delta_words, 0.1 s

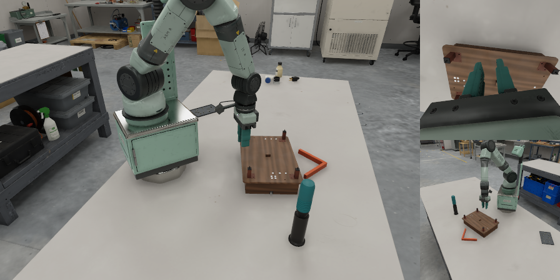R 111 543 880, 0 100 -1, -25 1 97, 25. Camera 697, -1 52 85, 100 2 0

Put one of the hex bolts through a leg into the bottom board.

R right 0 tipaway 0
